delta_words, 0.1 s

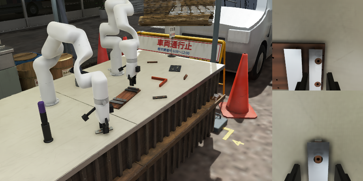R -193 727 1163, 0 100 1, -42 -1 91, 50. L -45 690 1696, 1 100 0, 44 -1 90, 26. Camera 757, -1 41 91, 100 3 0

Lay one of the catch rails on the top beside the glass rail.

R up 1 near 1 tipaway 0 close 40 L right 9 up 15 away 24 tipaway 1 ccw 8 open 4
